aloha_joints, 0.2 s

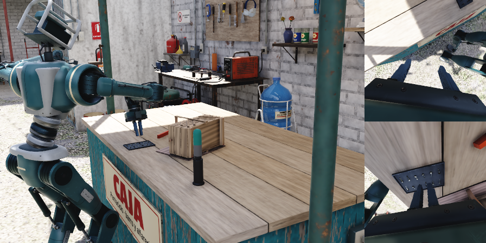R joints 76 28 -94 94 -101 102 6, 421 -157 61, -17 -32 -93, 88 -47 0, 12. L joints 108 81 -92 113 -69 88 -36, 392 324 274, 11 -32 -94, -94 -34 0, 69. Torso joints 361. Base. Camera -1024 -1475 599, 79 56 -24, 57 -82 -3
[1.884, 1.418, -1.599, 1.980, -1.208, 1.531, -0.624, 0.63, 1.332, 0.483, -1.639, 1.637, -1.764, 1.774, 0.098, 0.11, 0.361, 0.000, 0.000, 0.000]

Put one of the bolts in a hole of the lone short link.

[1.884, 1.419, -1.599, 1.981, -1.208, 1.531, -0.624, 0.63, 1.319, 0.463, -1.670, 1.624, -1.799, 1.761, 0.035, 0.11, 0.360, 0.000, 0.000, 0.000]
